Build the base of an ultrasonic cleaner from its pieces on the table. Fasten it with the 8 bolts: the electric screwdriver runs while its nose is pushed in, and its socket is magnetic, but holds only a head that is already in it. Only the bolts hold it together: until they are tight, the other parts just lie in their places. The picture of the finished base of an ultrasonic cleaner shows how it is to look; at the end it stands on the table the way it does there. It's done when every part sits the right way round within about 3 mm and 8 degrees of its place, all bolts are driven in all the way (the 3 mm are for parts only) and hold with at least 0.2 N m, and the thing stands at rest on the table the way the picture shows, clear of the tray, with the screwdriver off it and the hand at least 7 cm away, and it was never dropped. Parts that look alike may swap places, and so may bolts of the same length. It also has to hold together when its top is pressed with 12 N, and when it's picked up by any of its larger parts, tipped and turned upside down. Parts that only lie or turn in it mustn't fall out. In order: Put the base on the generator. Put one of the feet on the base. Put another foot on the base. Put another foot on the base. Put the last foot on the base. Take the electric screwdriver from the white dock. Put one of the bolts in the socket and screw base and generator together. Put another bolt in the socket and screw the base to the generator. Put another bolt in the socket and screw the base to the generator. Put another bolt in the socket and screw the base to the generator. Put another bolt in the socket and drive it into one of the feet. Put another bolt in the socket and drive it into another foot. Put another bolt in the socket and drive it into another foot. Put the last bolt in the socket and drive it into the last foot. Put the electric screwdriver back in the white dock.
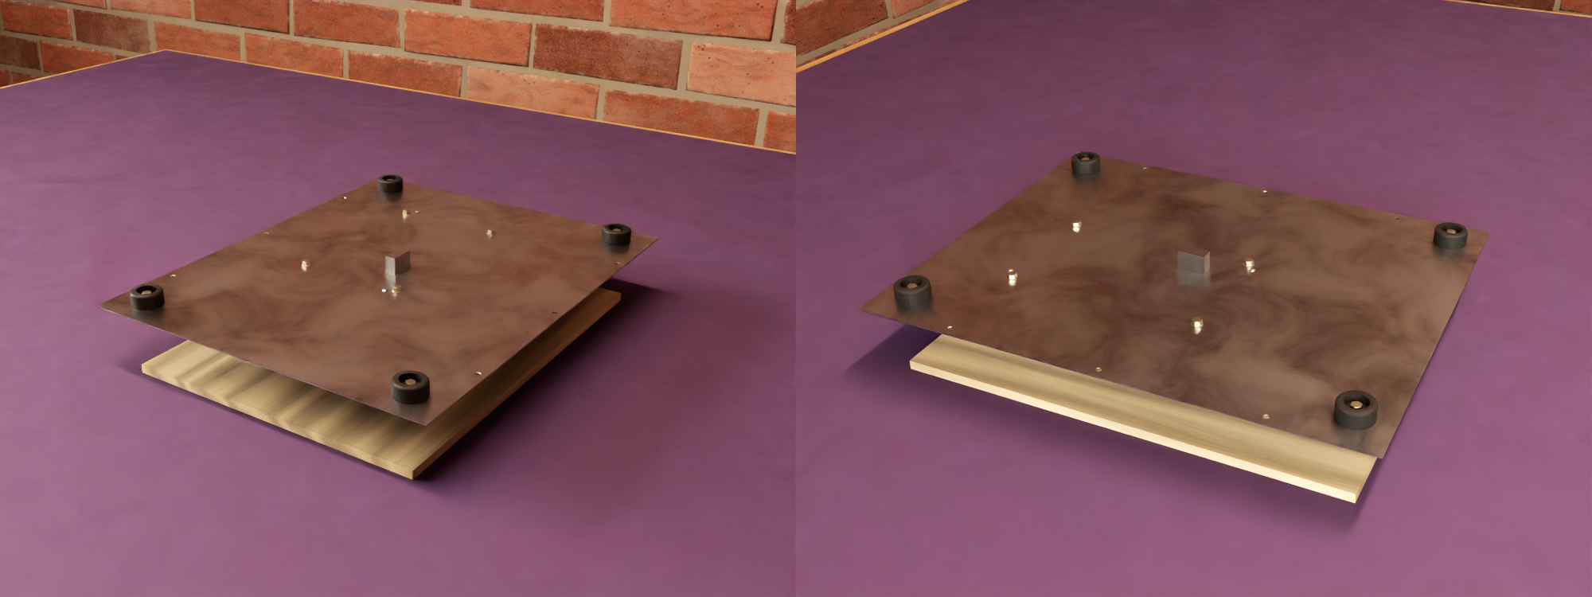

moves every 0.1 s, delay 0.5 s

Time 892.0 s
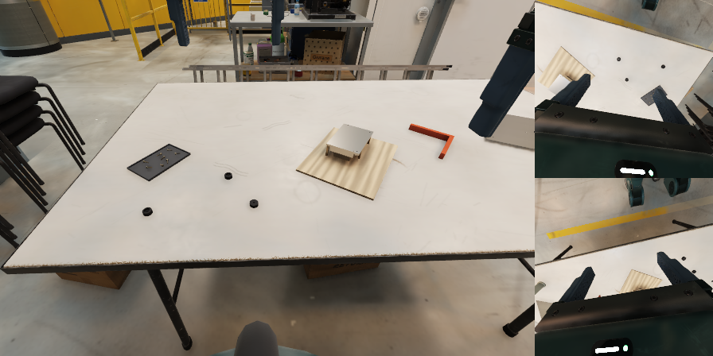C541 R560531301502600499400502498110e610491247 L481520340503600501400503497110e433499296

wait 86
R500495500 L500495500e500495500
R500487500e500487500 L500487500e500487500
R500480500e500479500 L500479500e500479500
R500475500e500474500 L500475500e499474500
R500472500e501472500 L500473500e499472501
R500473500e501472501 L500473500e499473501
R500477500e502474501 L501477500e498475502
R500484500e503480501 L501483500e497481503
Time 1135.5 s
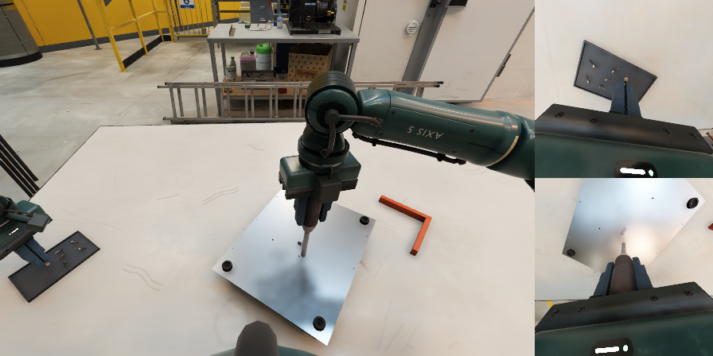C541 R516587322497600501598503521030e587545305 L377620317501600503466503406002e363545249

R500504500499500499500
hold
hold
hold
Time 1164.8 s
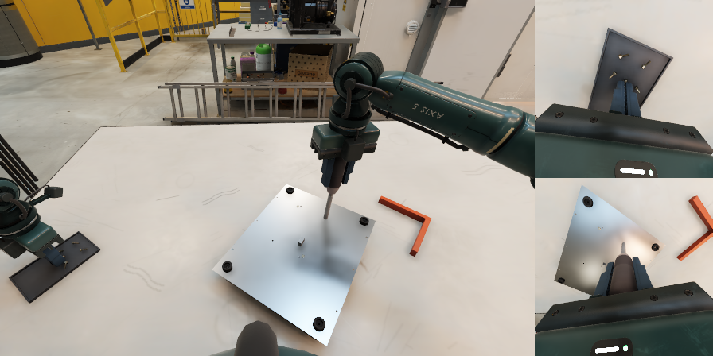C541 R532588348498600500598502521030e590547303 L379629325498600501591503459002e365550256

L500487500
L500493501
R500504500
L500500500
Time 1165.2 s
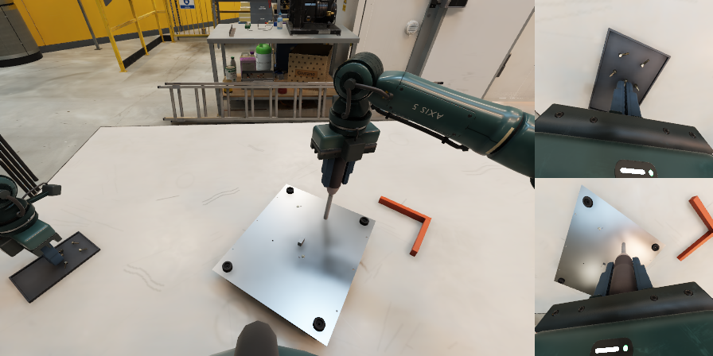C541 R532588348498600500598502521030e590547303 L379625325498600501591503459002e364549254

R500504500
hold
R500504500
hold
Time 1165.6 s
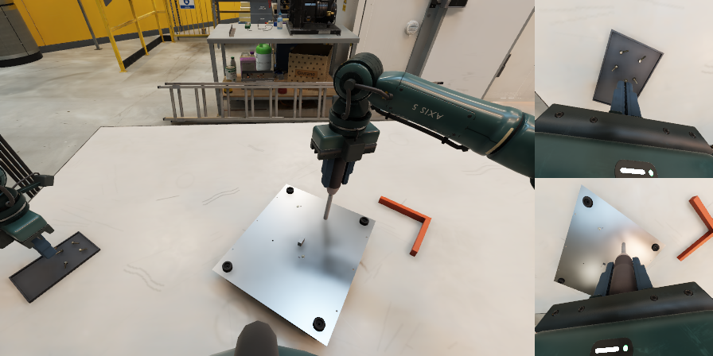C541 R532588348498600500598502521030e590547303 L379621325498600501591503459002e364548254

R500504500
hold
R500504500
hold
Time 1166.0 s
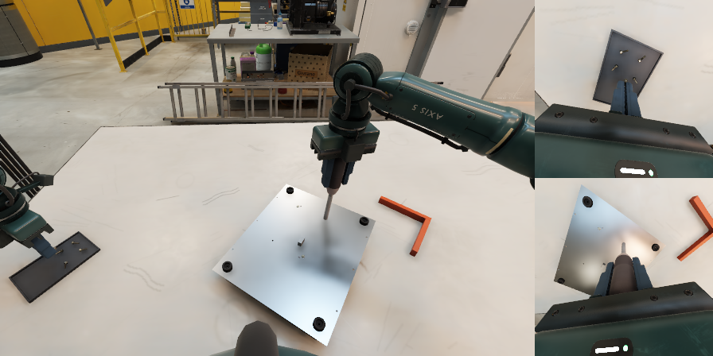C541 R532588348498600500598502521030e590547303 L379621325498600501591502459002e364548253

hold
R500504500
hold
hold
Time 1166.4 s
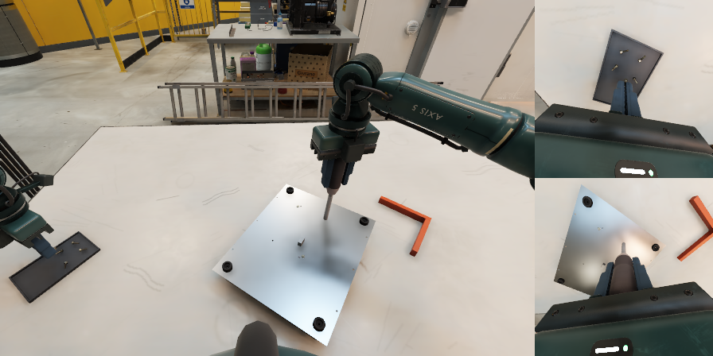C541 R532588348498600500598502521030e590547303 L379621325498600501591502459002e364548253

R500504500
hold
hold
hold
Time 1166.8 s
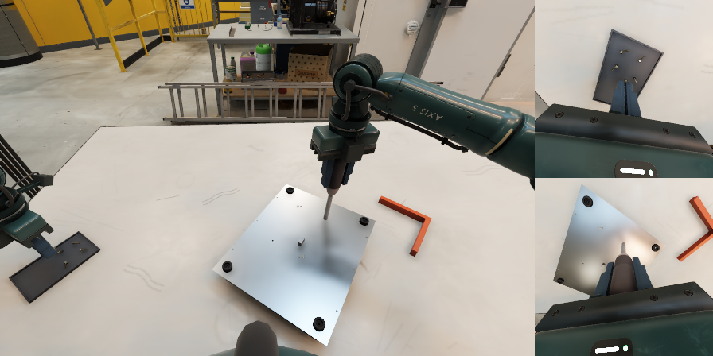C541 R532588348498600500598502521030e590547303 L379621325498600501591502459002e364548253

hold
hold
hold
hold
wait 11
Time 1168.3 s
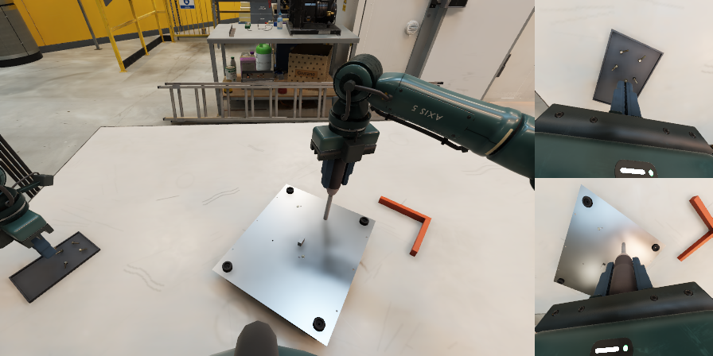C541 R532589348498600500598502521030e590547303 L379621325498600501591502459002e364548253

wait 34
R500503500 L503499499501501499500
R500501500 L508498497503504498500
R500498500 L518495492507509496500
R500496500 L530491487511515493500
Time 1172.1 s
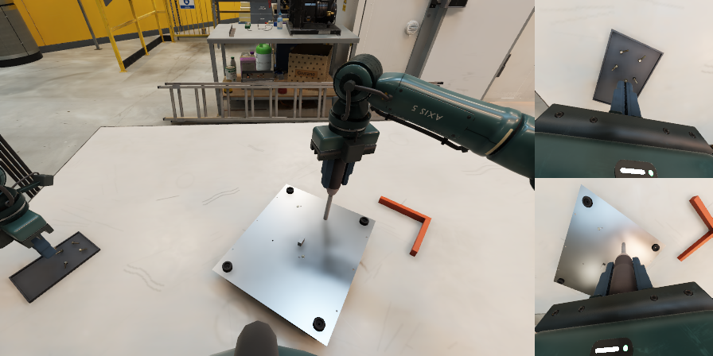C541 R532589348498600500598502521030e590547303 L379621325498600501591502459002e364548253

R500491499 L538488482513519490500
R500483499 L543487480515521488500
R493479494500500501500 L546488478515522486500
R482483486500500503500e498487502 L548490476514523485500
